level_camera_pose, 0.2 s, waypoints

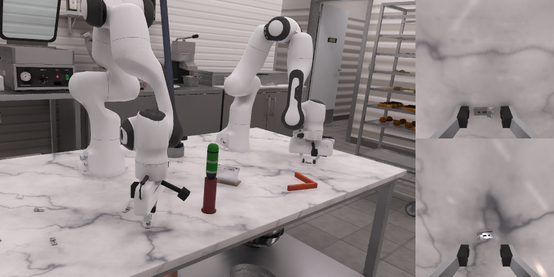R -132 454 911, 0 100 0, -11 0 -99, 42. L 510 482 1600, 0 100 0, -99 0 10, 42. Camera 1257, 2 25 97, 100 -6 0
R467614478500600500489500401042 L628620650500600500401500510042

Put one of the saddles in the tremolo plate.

R467613478500600501488501401042 L628621650500600500401500510042
